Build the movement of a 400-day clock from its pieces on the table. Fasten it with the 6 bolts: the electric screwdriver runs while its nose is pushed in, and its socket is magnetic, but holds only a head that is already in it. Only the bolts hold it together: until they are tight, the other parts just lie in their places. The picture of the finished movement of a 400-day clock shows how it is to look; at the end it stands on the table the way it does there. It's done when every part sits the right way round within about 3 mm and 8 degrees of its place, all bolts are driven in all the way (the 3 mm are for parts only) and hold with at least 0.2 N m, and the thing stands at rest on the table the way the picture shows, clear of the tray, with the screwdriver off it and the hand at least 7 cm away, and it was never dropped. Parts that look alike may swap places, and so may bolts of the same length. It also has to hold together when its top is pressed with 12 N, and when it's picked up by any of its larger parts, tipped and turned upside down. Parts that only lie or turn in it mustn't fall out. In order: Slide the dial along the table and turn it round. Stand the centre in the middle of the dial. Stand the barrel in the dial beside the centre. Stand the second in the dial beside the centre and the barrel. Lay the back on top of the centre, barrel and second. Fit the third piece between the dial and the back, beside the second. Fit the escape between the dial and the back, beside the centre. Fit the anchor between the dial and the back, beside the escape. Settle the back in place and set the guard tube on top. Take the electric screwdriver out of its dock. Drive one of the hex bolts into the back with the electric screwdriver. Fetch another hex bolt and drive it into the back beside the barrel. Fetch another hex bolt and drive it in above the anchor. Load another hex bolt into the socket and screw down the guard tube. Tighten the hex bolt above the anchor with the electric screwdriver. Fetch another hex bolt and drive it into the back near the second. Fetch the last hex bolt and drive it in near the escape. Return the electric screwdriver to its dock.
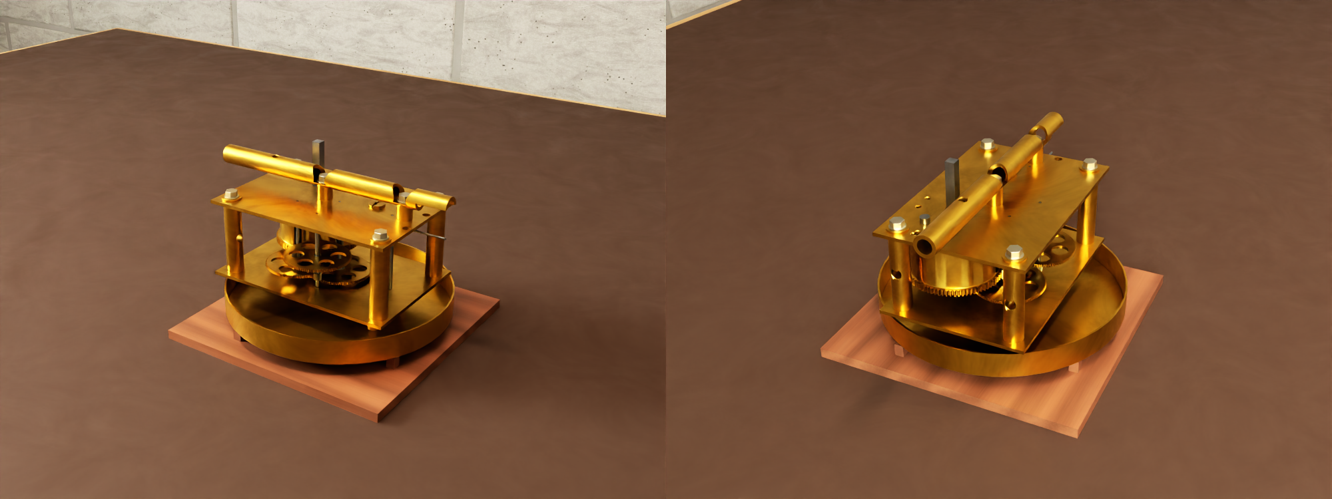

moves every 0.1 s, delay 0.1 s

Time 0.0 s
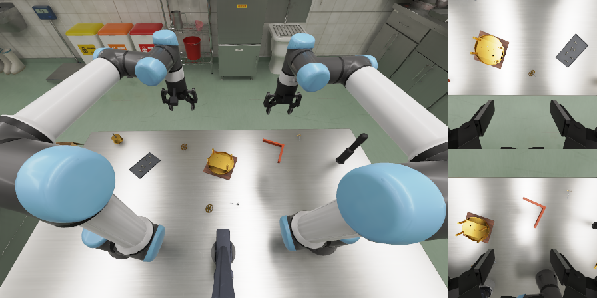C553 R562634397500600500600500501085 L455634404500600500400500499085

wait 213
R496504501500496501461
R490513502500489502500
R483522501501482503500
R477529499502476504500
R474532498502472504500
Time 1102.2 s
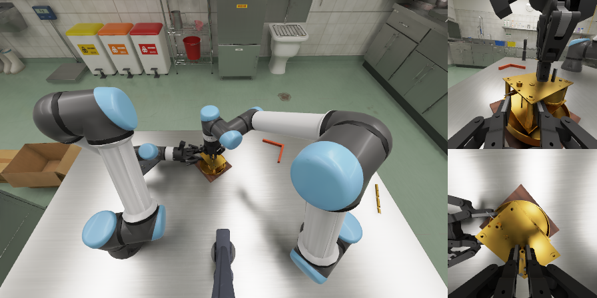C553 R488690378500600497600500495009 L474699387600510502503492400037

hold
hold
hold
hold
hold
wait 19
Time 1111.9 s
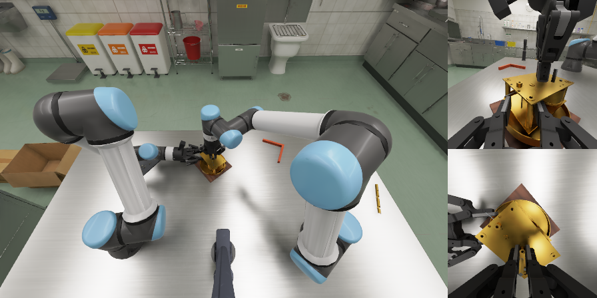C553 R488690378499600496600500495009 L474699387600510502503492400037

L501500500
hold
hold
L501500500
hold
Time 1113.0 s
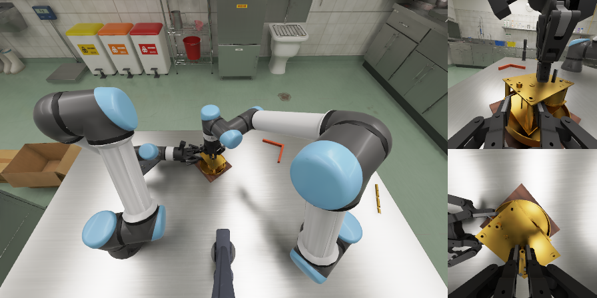C553 R488690378499600496600500495009 L474699387600510502503492400037

hold
hold
hold
hold
hold
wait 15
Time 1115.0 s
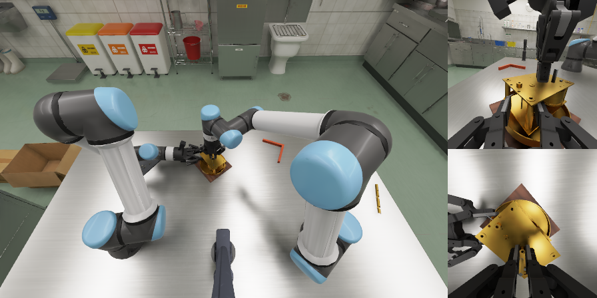C553 R488690378499600496600500495009 L474699387600510502503492400037

hold
hold
hold
hold
hold
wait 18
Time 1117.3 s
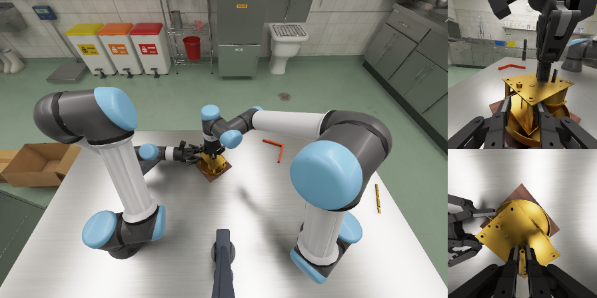C553 R488690378499600496600500495009 L474699387600510502503492400037

hold
hold
hold
hold
hold
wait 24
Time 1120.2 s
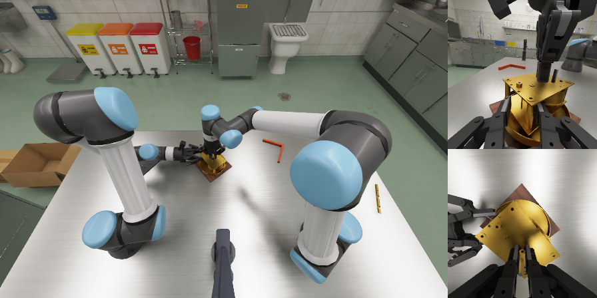C553 R488690378499600496600500495009 L474699387600510502503492400037

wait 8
L501500500
hold
hold
hold
hold
hold
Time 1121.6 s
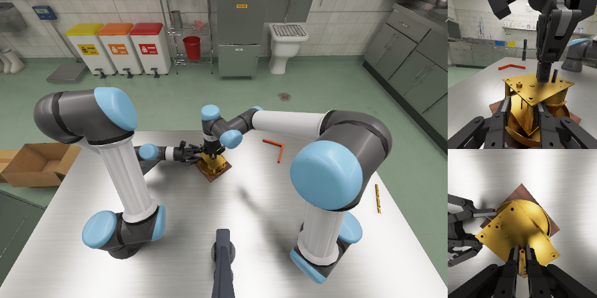C553 R488690378499600496600500495009 L475699387600510502503492400037

hold
hold
hold
hold
hold
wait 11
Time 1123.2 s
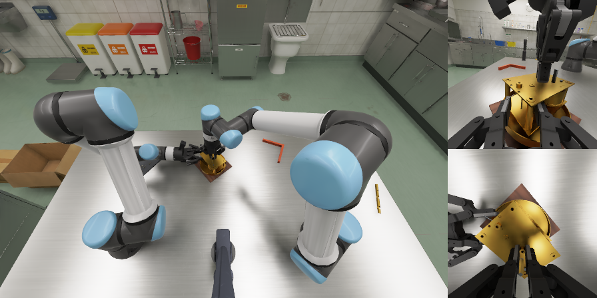C553 R488690378499600496600500495009 L475699387600510502503492400037

hold
hold
hold
hold
hold
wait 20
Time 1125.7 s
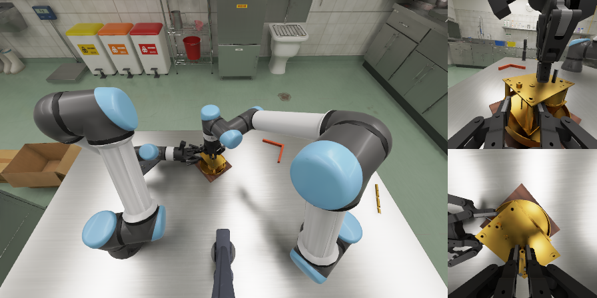C553 R488690378499600496600500495009 L475699387600510502503492400037

hold
hold
hold
hold
hold
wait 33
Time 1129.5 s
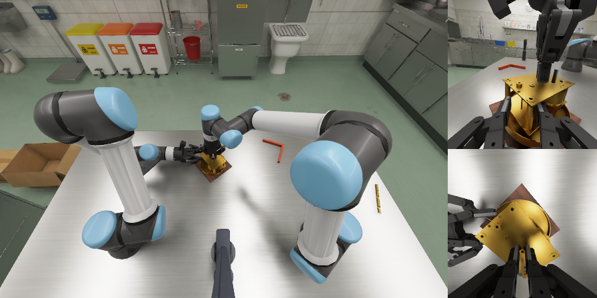C553 R488690378499600496600500495009 L475699387600510502503492400037

hold
hold
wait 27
L498500500
L495500500
L492500500
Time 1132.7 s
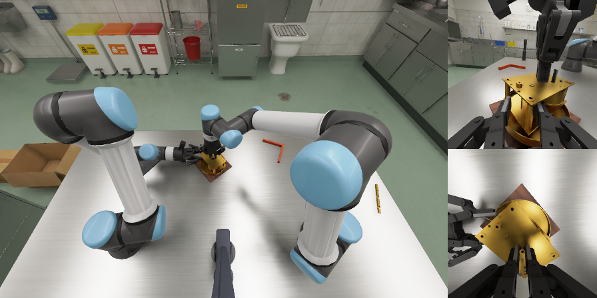C553 R488690378499600496600500495009 L474699387600510502503492400037

L490500499
L489499499
L490499499
L490500499500500500500
L489500499
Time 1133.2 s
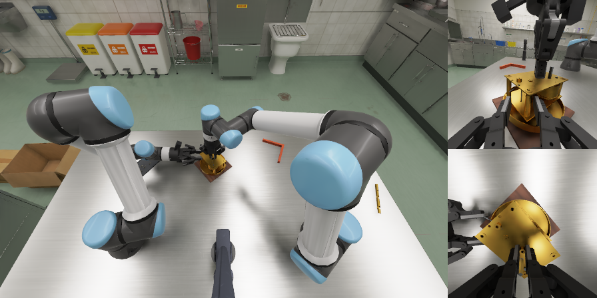C553 R487690378499600496600500495009 L469699386599510502503492400037

L488500498500501500500
L487500496501503500500
L489501490502506499500
L494501483503508499500
L497500480504509499500
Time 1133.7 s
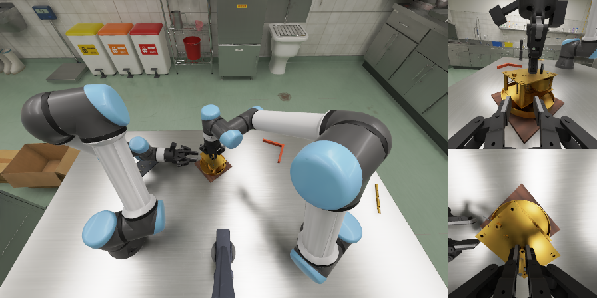C553 R487690378499600496600501495009 L462699383600509497498495400037

L498499482503509499500
L498499487502507499500
L499499491502505499500
L499500495
L500500497500502500500
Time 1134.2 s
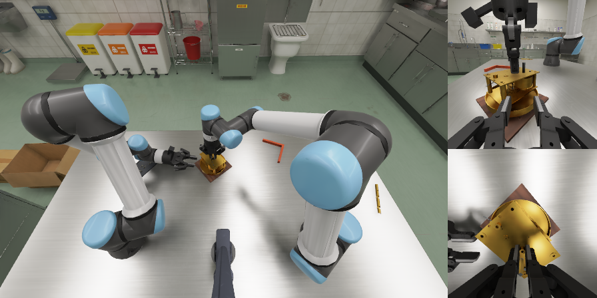C553 R487690378499600496600501495009 L461699376599508487486500401037

hold
hold
hold
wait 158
R501501500499500500500
R501501500497501501500
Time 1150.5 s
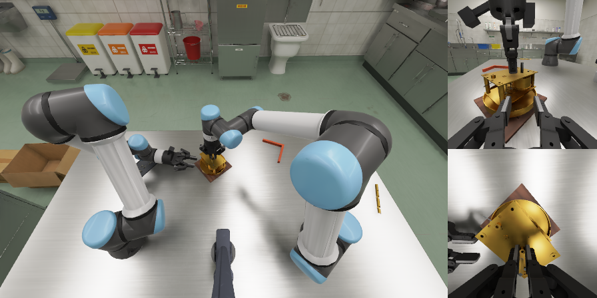C553 R487690378499600496600501495009 L461699375599508485485500401037

hold
R501501500499500500500
R500501500
hold
hold
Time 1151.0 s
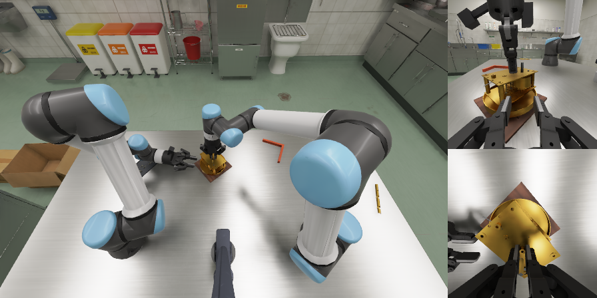C553 R488690378498600494600501495009 L461699375599508485485500401037

hold
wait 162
L499500503500501500500
L498500510500506499500
L497500516500511499500
L496501522500515499500
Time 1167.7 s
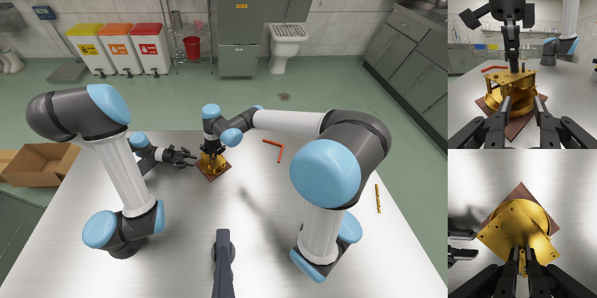C553 R488690378499600494600501495009 L461699378598507480480500402037

R500501500 L496501525500517499500
L499500524499518498500
L503500522499518498500
L508500519499517499500
L512500517499517499500
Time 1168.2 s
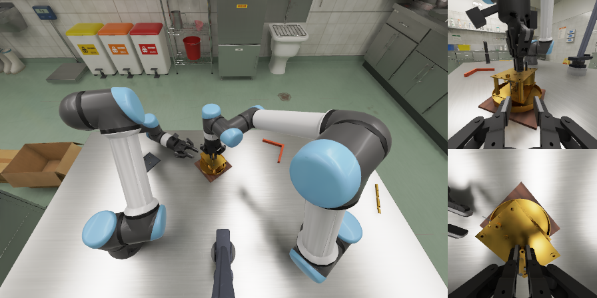C553 R488690378499600494600501495009 L461699390587506450450500413037

L514500516499517498500
L515500514499516498500
L514500511499514499500
L512501508499511499500
L508501506499508499500
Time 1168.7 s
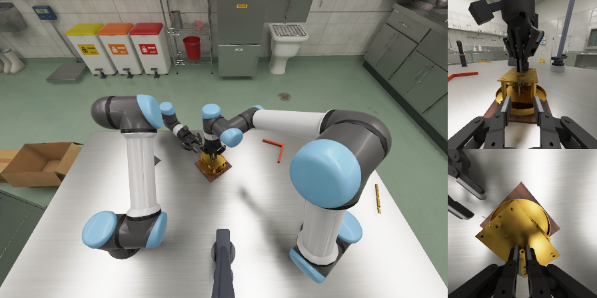C553 R488690378499600494600501495009 L468699398569505428428500431037

L505501505499505499500
hold
L501500500500501500500
hold
L500500500
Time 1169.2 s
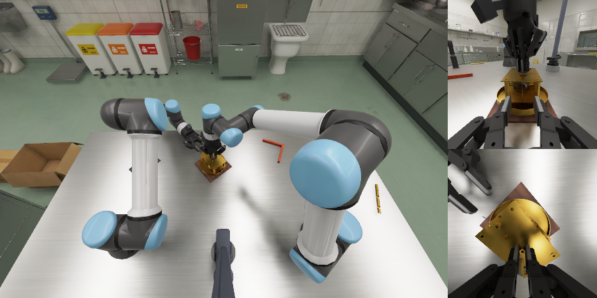C553 R488690378499600494600501495009 L470699399564504423423500436037

hold
hold
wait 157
L496500497500495500500
L490500492500489500500
L486499488500484500500
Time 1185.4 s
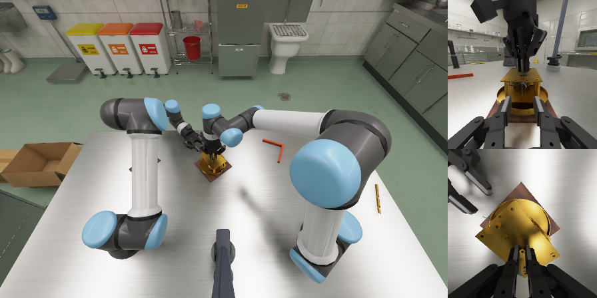C553 R488690378499600494600501495009 L469699399566504425425500434037

R500501500 L484499486501482501500
L485499486501481501500
L486499487500481501500
L490499489500482501500
L494500491500482502500
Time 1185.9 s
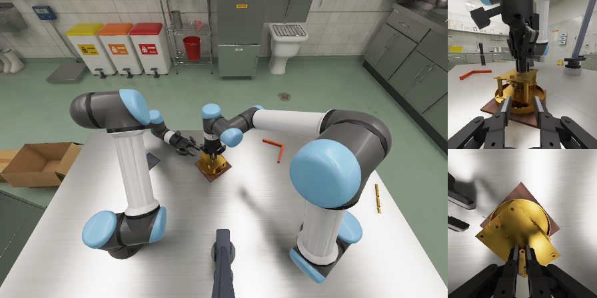C553 R488690378499600494600501495009 L462699392586504450450499414037

L499500492499482503500
L502500494498482503500
L504500496498482502500
R500501500499500500500 L506501496498482502500
R500501500498500500500 L506501497498483503500
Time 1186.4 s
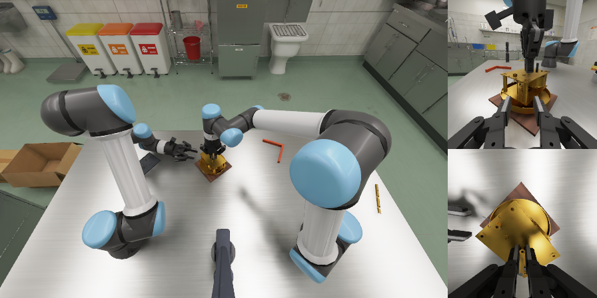C553 R488690378499600494600501495009 L461699388598506481481496402037

L505500497498485503500
L504499498499490502500
L501499499500495501500
L500500500
L500500500500500500500
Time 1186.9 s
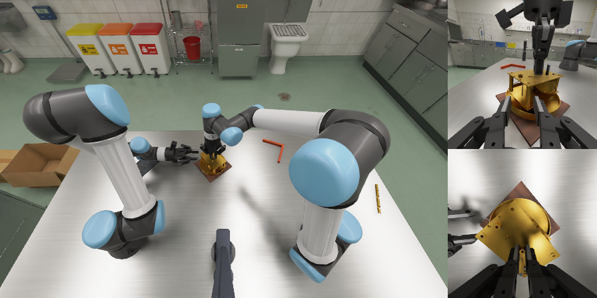C553 R488690378498600492600501495009 L463699387600509503503493400037

hold
hold
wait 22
L503500500
L507500500
L509500500500499500500
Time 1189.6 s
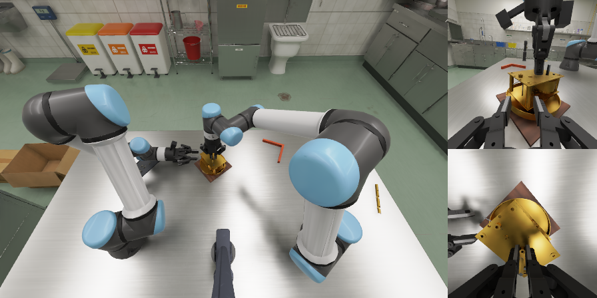C553 R488690378498600492600501495009 L464699387600509503503493400037

L509500500
L508500499
L506501500500499501500
hold
L501500500
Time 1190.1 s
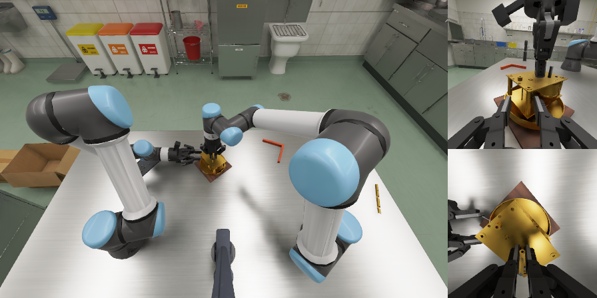C553 R488690378498600492600501495009 L468699387600509504504493400037

hold
hold
hold
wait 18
L502500500
L504500500
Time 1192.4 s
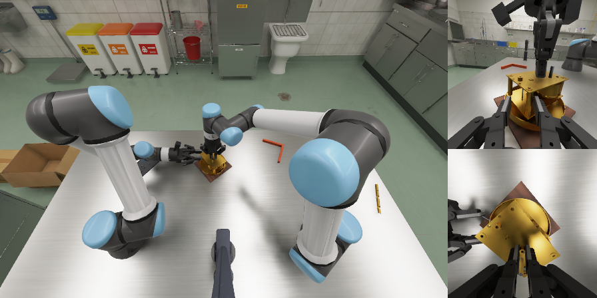C553 R488690378498600492600501495009 L469699387599509504505493400037

L505500500
L505500501
L505500501
L505500500
L505500500501500500500
